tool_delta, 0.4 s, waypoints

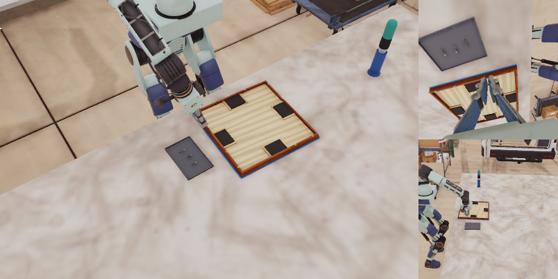R -38 1027 910, 27 95 17, -51 -1 86, 6. Base. Camera 1099, -1 78 63, 100 1 0

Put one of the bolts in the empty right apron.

R498501520500481499499 B500500500
